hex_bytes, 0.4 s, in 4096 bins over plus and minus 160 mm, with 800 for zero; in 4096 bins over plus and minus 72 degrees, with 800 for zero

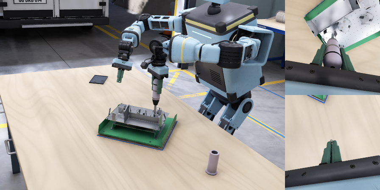R -96 679 1805, -13 87 -47, -93 -27 -25, 2. L 100 560 1399, 2 100 0, -46 1 89, 36. Base. Camera 1546, 2 39 92, 100 -6 0

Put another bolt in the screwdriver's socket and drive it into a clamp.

C2D7148DD8158AD9F4FFF800800800800800800FFF800800800
